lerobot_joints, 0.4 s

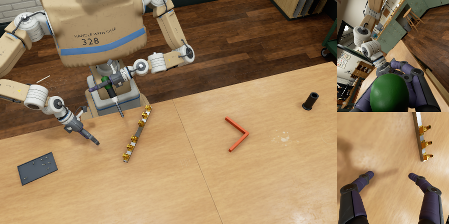R joints 81 51 -92 112 -50 -16 116, 437 -196 45, 34 40 -85, 80 35 48, 81, tips 0 -53 146, 0 45 145. L joints 43 14 -53 113 -45 -10 97, 299 -133 201, -1 -98 -20, -66 16 -73, 0, tips 0 4 140, 0 19 69. Torso joints 428. Base. Camera 1150 -151 1131, -54 24 -81, 40 92 1
{"right_j1.pos": 80.6, "right_j2.pos": 50.6, "right_j3.pos": -92.1, "right_j4.pos": 112.4, "right_j5.pos": -50.4, "right_j6.pos": -15.7, "right_j7.pos": 116.5, "right_grip.pos": 64, "right_thumb_x.pos": 0.0, "right_thumb_y.pos": -53.1, "right_thumb_z.pos": 146.2, "right_index_x.pos": 0.0, "right_index_y.pos": 44.5, "right_index_z.pos": 145.4, "left_j1.pos": 43.1, "left_j2.pos": 14.5, "left_j3.pos": -53.5, "left_j4.pos": 113.0, "left_j5.pos": -45.3, "left_j6.pos": -10.4, "left_j7.pos": 96.7, "left_grip.pos": 0, "left_thumb_x.pos": 0.0, "left_thumb_y.pos": 3.7, "left_thumb_z.pos": 140.4, "left_index_x.pos": 0.0, "left_index_y.pos": 18.8, "left_index_z.pos": 68.7, "t1.pos": 428.4, "forward.pos": 0.0, "left.pos": 0.0, "turn_left.pos": 0.0}

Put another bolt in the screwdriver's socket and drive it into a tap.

{"right_j1.pos": 91.0, "right_j2.pos": 47.8, "right_j3.pos": -100.6, "right_j4.pos": 93.2, "right_j5.pos": -62.3, "right_j6.pos": -0.4, "right_j7.pos": 76.2, "right_grip.pos": 41, "right_thumb_x.pos": 0.0, "right_thumb_y.pos": -40.3, "right_thumb_z.pos": 140.3, "right_index_x.pos": 0.0, "right_index_y.pos": 25.3, "right_index_z.pos": 130.2, "left_j1.pos": 44.9, "left_j2.pos": 11.7, "left_j3.pos": -65.0, "left_j4.pos": 106.5, "left_j5.pos": -45.5, "left_j6.pos": -10.2, "left_j7.pos": 66.6, "left_grip.pos": 0, "left_thumb_x.pos": 0.0, "left_thumb_y.pos": -3.1, "left_thumb_z.pos": 138.1, "left_index_x.pos": -2.0, "left_index_y.pos": -10.7, "left_index_z.pos": 20.3, "t1.pos": 429.3, "forward.pos": 0.0, "left.pos": -0.2, "turn_left.pos": 0.0}
